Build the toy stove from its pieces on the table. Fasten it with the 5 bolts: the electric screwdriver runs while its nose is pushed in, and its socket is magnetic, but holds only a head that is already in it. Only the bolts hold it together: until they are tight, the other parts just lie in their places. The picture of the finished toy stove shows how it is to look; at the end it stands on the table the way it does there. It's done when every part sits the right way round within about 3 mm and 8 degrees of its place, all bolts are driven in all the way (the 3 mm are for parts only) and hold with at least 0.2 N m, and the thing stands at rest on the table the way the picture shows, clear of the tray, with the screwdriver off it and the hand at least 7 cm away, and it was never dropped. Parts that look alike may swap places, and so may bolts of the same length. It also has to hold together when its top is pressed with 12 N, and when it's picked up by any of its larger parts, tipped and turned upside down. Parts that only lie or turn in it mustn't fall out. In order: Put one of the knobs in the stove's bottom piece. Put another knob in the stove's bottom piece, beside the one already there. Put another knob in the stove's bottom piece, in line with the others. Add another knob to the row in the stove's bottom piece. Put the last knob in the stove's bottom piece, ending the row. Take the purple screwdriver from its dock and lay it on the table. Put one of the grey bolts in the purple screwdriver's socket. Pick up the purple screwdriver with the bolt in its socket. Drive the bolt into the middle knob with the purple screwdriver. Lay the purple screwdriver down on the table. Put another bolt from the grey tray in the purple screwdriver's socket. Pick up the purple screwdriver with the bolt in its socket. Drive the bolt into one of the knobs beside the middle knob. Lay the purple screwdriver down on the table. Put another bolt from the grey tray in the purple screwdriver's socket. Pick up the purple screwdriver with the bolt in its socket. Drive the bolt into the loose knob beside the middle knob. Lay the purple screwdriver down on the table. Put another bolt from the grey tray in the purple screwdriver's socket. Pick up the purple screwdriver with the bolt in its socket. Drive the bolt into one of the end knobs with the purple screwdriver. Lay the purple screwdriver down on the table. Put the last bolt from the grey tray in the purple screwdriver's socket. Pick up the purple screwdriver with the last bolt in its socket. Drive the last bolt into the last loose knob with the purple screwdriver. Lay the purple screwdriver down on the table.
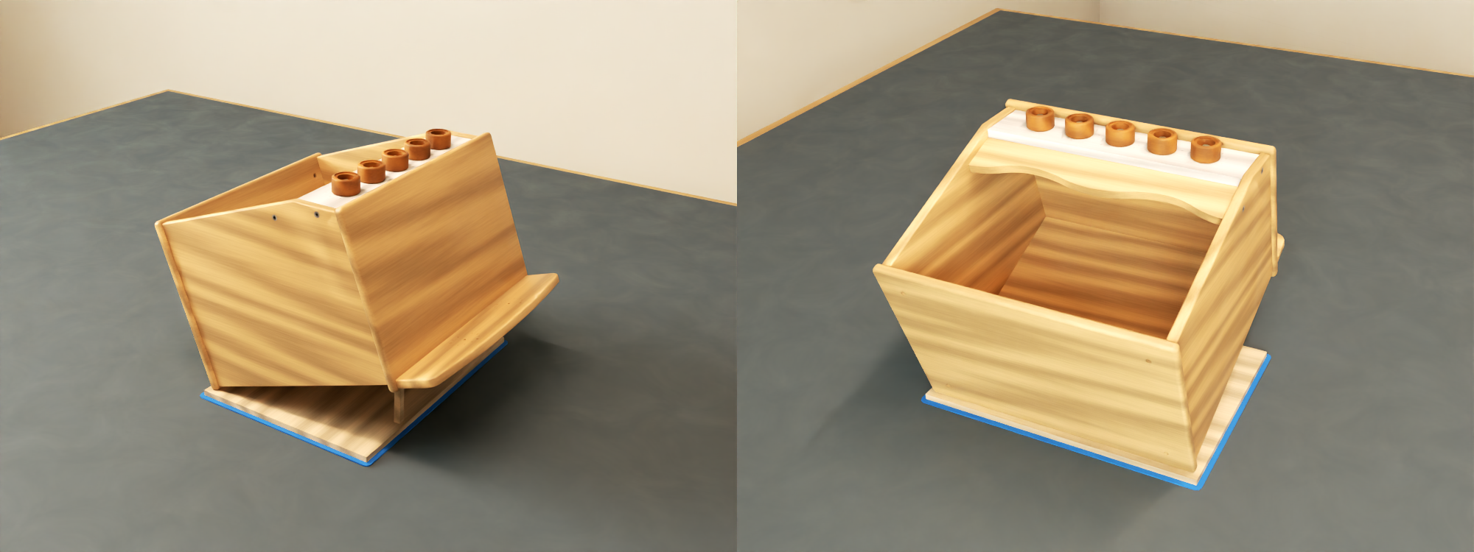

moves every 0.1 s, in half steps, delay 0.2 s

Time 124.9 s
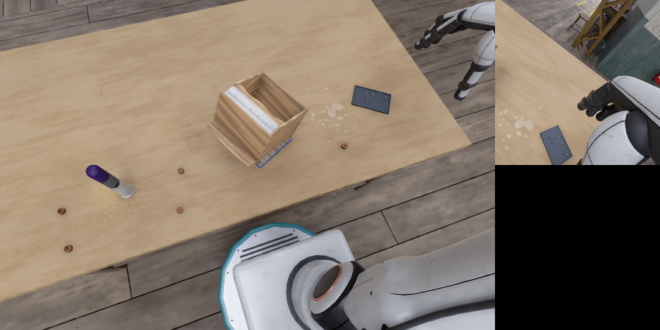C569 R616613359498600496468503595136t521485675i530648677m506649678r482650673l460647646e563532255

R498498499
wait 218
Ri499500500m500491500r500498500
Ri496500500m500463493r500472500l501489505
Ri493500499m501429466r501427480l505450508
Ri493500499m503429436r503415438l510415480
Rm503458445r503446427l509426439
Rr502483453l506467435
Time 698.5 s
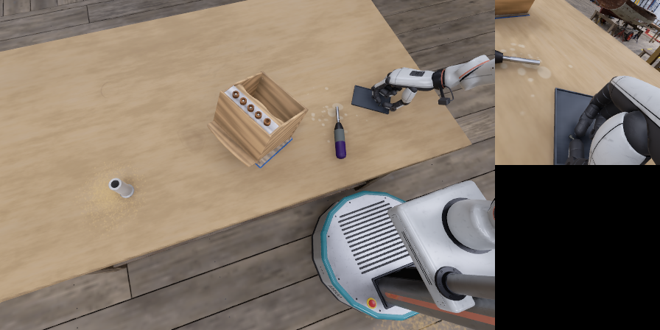C569 R633703394485598488423496564000t524552654i526582657m509562605r486557594l470556584e671569315

hold
hold
hold
hold
Rt500499501
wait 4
R500500500t499499501
R502498501
R502502501
R500506500
hold
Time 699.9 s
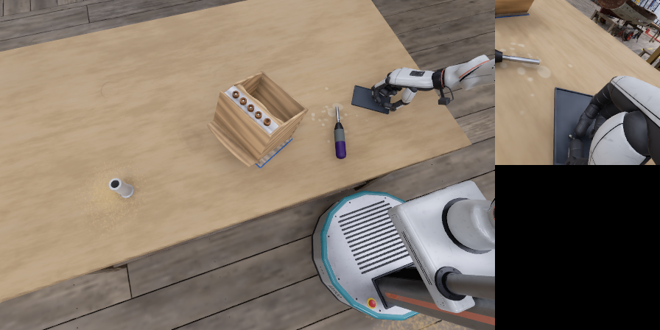C569 R633703394485598488424496564000t524552655i526582657m509562605r486557594l470556584e671569315

Rt500504500i501496500
Ri501495500
Rt500504500i501495500
R501504498t499503501i500495500
hold
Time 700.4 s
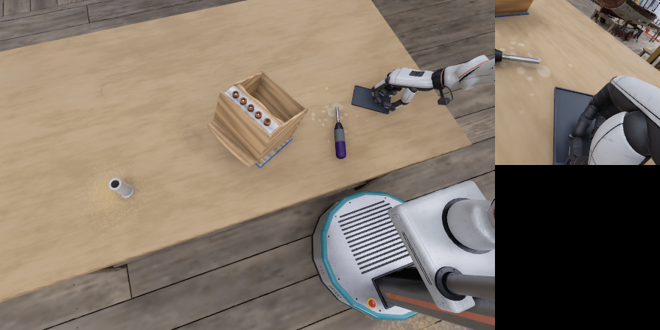C569 R633704394485598488424496564000t525556654i527578657m509562605r486557594l470556584e671569316

Rt500503501
R498504499504500498500t500500499i501497498r500500499
R498504499513500491500t500503498i501494497m500500497r500501496l500500497
R498502496518500486500t501506497i502492496m500500495r500500496l501500496
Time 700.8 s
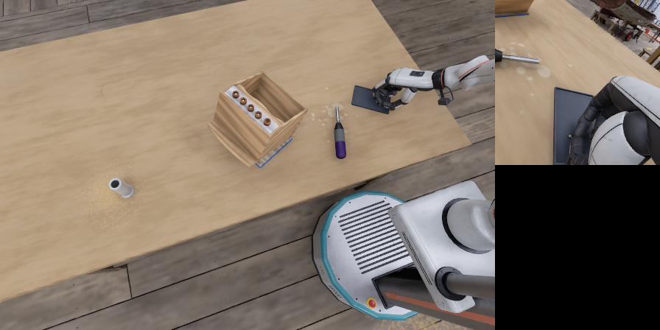C569 R633703394485598488424496564000t525558654i526576657m509562605r486557594l470556584e671569316

R497500493517500485500r500500496l501501496
R499500494512500489500m500500495r500500496l501501496
R500498496507500493500i500495497m500500496r500500496
R502494497t500503499i499497499m500500496r500501496l500501497
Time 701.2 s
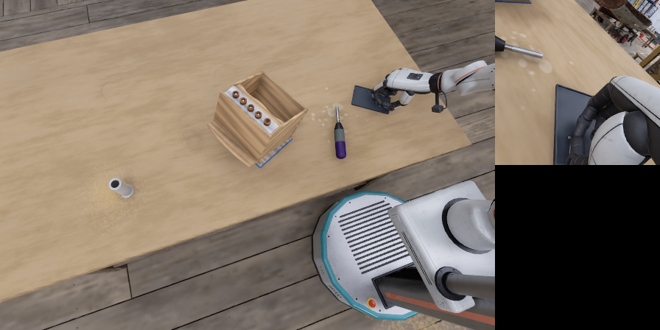C569 R632703394494600500423496564000t525557654i528573656m509562600r486557589l470556580e669567311

R501488498m500501496
R500480500m500500499r499502499
R500476500
R500478500m500500502l500499501
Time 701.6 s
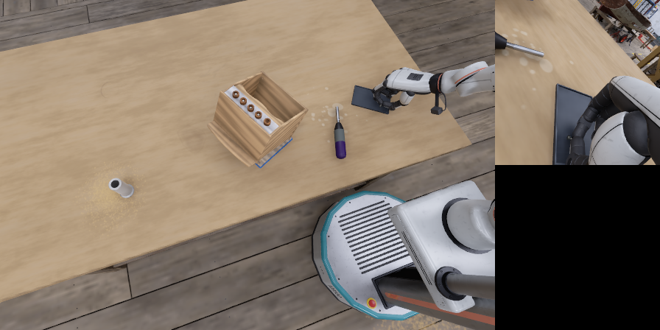C569 R633702394496600502423496564000t524557655i527573656m510563594r486558585l470558577e668566308

Rr500500501
hold
hold
R501498498
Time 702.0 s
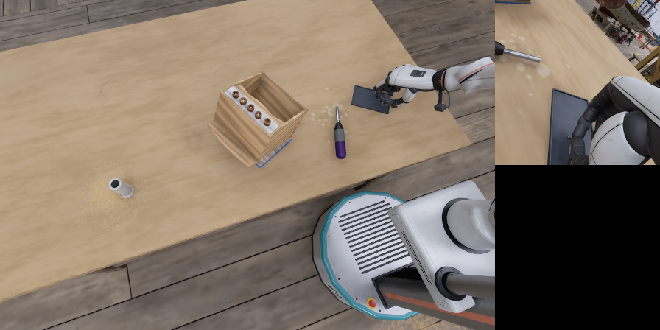C569 R633699394496600502423496564000t524557655i527573656m510562596r486559585l469557577e669564305

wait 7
R493496500498498499500
R477486502495494497500
R461482506491488492500
R450486509487484487500
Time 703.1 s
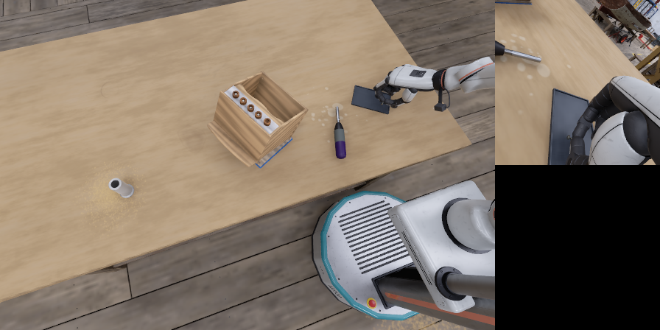C569 R632698394496600501423497563000t524557655i527573656m510563596r486559586l469557577e668564305

R443492509484482485500
R435496509482478484500
R425500510480474480500
R414504509474470477500
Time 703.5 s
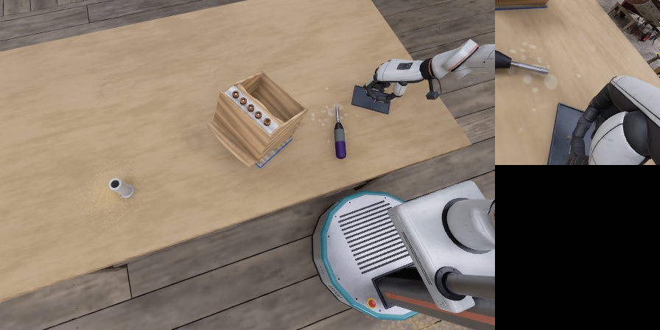C569 R623696395504600494417507556000t524557655i527573656m510563596r486559586l469557577e664566309

R405508509472468473500t500504498
R404514506472468473500
R407516501474470477500
R422514496481474481500
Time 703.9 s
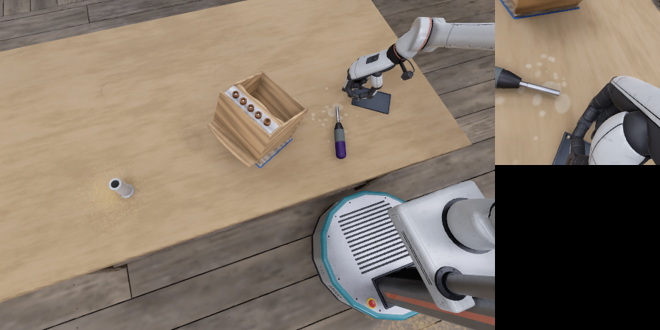C569 R604696397526594478411533531000t524557655i527573656m510563596r486559586l469557577e652575322

R442512492485482486500
R461510487491490492500
R481508486497494498500
R495502490499498502500
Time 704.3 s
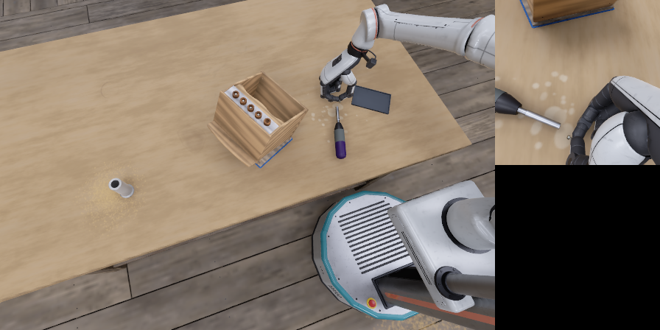C569 R587700397546584470414550508000t524557655i527573656m510563596r486559586l469557577e637591334

R500500496
hold
hold
hold
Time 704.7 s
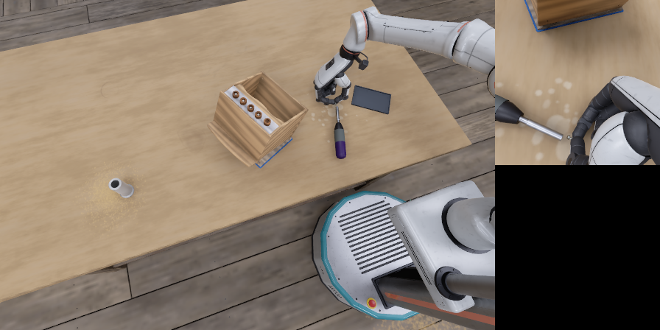C569 R584701395548582470414552504000t524557655i527573656m510563596r486559586l469557577e634593334

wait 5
R504498498
R508498495
R507498493
R504498493
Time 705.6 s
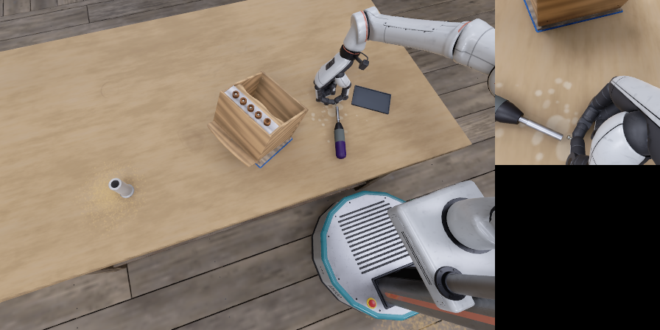C569 R584701395548583470414551505000t524557655i527573656m510563596r486559586l469557577e635593334

R502498494
R502498494
R502498494
R502498494
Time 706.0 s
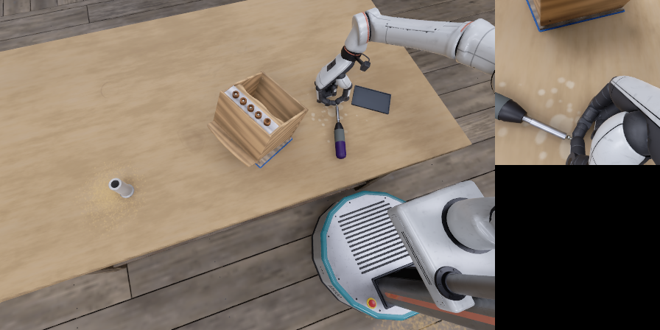C569 R585701393548583470414551505000t524557655i527573656m510563596r486559586l469557577e635592333

hold
hold
R502500497
hold
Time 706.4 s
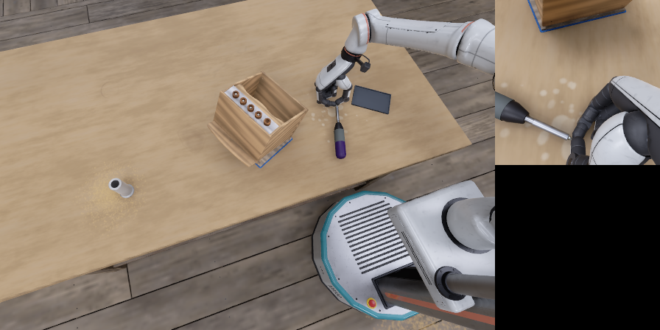C569 R585701393548583470414551505000t523558654i527573657m510563596r486559586l469557577e635591333

R502500497
hold
R502502497i501497498
hold
